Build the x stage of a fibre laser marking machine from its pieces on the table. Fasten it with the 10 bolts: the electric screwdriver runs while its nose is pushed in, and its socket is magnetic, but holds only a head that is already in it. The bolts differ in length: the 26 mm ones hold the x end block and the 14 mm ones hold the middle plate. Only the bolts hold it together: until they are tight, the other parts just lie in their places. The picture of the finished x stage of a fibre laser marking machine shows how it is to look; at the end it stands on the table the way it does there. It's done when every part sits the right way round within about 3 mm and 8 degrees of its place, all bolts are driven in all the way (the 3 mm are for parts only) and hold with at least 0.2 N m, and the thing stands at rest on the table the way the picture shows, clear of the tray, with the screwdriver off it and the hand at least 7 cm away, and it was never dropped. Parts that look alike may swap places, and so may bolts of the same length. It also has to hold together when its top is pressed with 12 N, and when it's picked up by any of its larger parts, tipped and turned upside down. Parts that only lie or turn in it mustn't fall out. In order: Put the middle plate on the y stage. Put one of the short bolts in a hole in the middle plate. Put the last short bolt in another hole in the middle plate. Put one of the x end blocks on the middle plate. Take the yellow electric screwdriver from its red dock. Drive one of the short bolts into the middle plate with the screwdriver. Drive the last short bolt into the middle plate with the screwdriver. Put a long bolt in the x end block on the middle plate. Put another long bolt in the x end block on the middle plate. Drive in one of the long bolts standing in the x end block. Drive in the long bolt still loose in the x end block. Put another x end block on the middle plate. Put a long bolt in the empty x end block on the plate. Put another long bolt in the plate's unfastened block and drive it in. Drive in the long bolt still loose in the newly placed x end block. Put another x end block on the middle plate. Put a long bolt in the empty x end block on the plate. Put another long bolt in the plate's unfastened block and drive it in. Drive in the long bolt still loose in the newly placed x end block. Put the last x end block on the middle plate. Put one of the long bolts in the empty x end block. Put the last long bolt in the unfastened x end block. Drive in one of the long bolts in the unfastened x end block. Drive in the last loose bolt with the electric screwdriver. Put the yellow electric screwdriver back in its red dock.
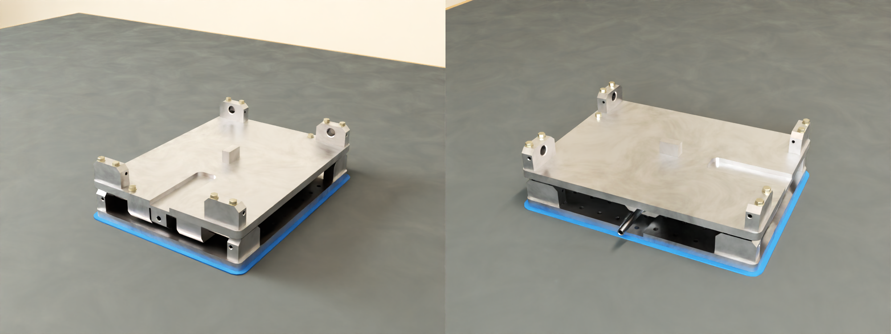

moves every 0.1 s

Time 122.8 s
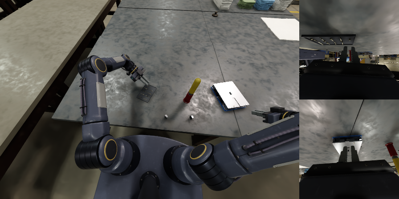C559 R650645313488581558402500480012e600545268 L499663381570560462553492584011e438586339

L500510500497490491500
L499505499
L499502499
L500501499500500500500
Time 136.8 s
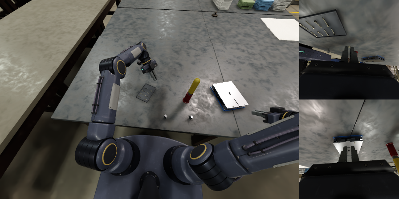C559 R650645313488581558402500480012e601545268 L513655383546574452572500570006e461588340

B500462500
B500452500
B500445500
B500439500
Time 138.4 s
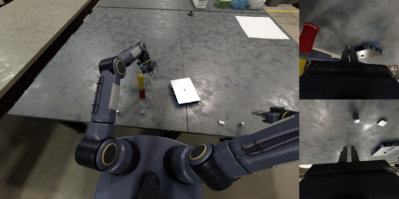C559 R649645313488581558402500480012e599545268 L512655383546575452572500570006e459588341

hold
hold
hold
hold
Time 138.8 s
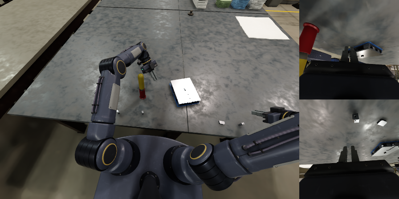C559 R650645313488581558402500480012e600545268 L513655383546575452572500570006e460588341

hold
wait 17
R499499499500500500512 L500499499
R498501497501496500500 L506497500503502502500
R497503494501491500500 L513495501506503505500
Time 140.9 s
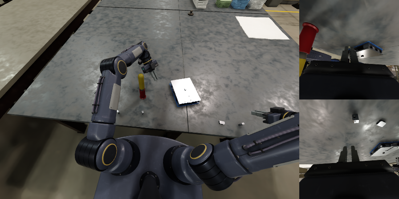C559 R649646313486580558403500476020e601545268 L515654383544577453573500568006e461587340

R497503492501486500500 L519494501509505509500
R495502491502483501500 L520494501512506510500
R495502491502482501500 L521494501513507510500
R495502491502482501500 L520495502513508510500
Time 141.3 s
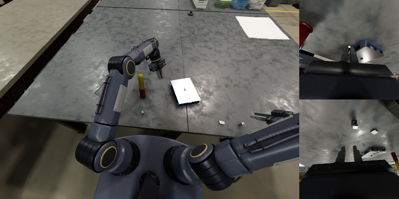C559 R648647309471579554412500453024e605549269 L523652384528589464579500561006e471583337

R495502492502481501500 L520496502513508510500
R496502492501481501500 L520496502512508509500
R496502492501481501500 L520496502512509508500
R496503493501482501500 L520497502513509508500
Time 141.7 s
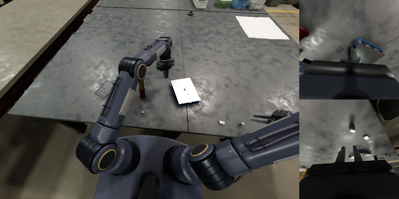C559 R646648307458577547425499433024e610555271 L531651385514596476585501552006e483581333

R496504493502482501500 L520497502513510507500
R496505493502482501500 L520498502512510506500
R496506494501481501500 L520499502512511505500
R497506496501481501500 L520499502512512505500
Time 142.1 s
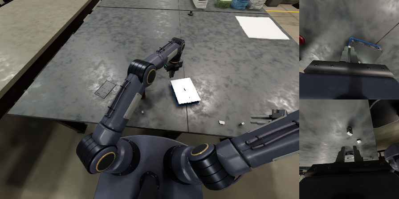C559 R645651304444576533449500414024e614561274 L541651386502600495593500537006e492581327

R497507496501482502500 L520500501511513504500
R498508496500482502500 L520500502511513503500
R498508497500482502500 L520499503510513502500
R498508498501481502500 L520500502510514502500
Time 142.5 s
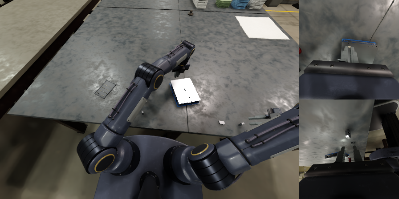C559 R645655303434573517474500403024e618568278 L550651388498599510598500518006e499582323

R498508498501482502500 L519501502509515501500
R498507498500482501500 L520501501509516501500
R498507499500481501500 L521502501509517500500
R498507499500482502500 L520503501508517499500
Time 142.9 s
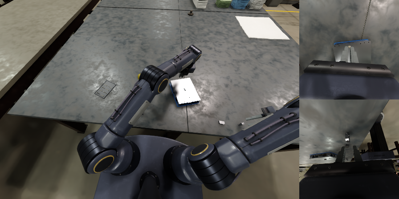C559 R644658303430572499501500400024e620575282 L559652389501597523600501494006e504582320

R498507499500482502500 L519504502507517499500
R498506500500482501500 L519506501507518499500
R499505500500489501500 L517509501507518498500
R499503499 L514512501507519497500
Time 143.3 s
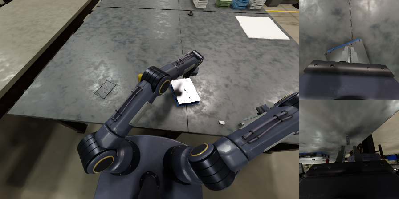C559 R644661303430570485521500402024e620581286 L567656389510594531595500468006e505582318

R499501498500499500500 L508511501506519497500
L502509500505518498500
L499506499503512498500
L499503498
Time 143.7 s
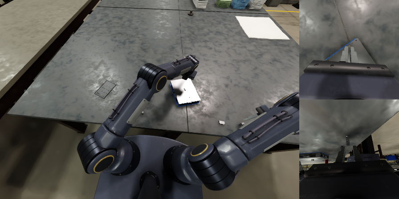C559 R644661302431570485522500402024e621582287 L568660390520592534586500449006e502580319

L499501499
hold
hold
L498499499
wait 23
L499500500
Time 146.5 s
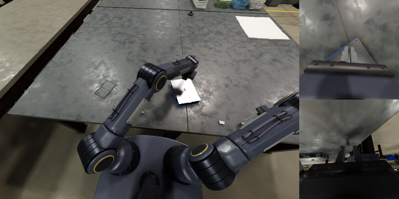C559 R644661303431570485521500402024e621582287 L568660390520592533586500449006e502580320

L498502500
hold
hold
L499500499
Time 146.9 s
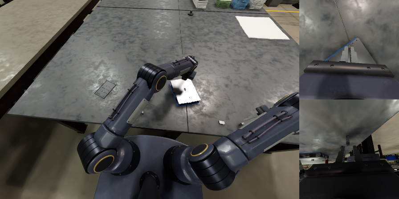C559 R644661303431570485521500402024e621582287 L568661390520592533586500449006e502580320

hold
hold
L499500500
hold
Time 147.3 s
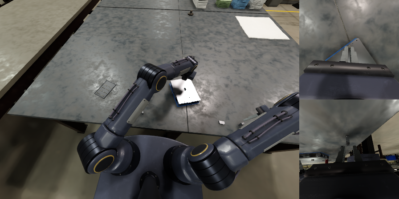C559 R644661303431570485521500402024e621582287 L568661390520592534586500449006e502580320

L499501499
hold
L498502499
hold
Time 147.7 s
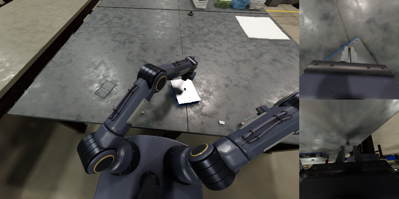C559 R644662303430570485521500402024e621582287 L568662390520592534586500449006e502580320

hold
L499499499
hold
L499499499500500500514
L499499499500500500505
hold
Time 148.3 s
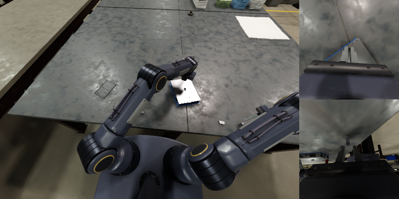C559 R644661303431570485521500402024e621582287 L568662390520592533586500449006e502581320

hold
hold
hold
hold
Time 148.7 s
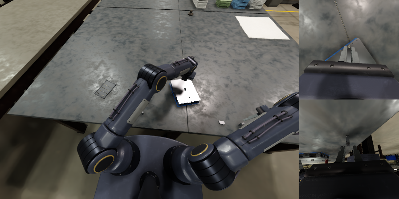C559 R644661303431570485521500402024e621582287 L568662390520592533586500449011e502581320

hold
hold
hold
hold
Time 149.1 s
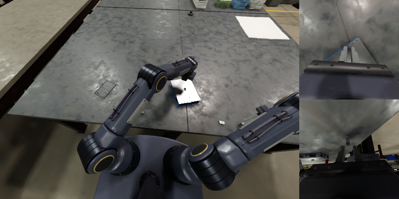C559 R644661303431570485521500402024e621582287 L568662390520592533586500449011e502581320

hold
hold
hold
hold
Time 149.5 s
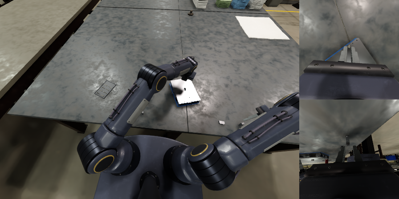C559 R644661303431570485521500402024e621582287 L568662390520592533586500449011e502581320

hold
hold
hold
hold
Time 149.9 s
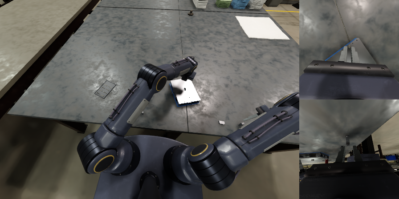C559 R644661303431570485521500402024e621582287 L568662390520592533586500449011e502581320

hold
hold
hold
hold
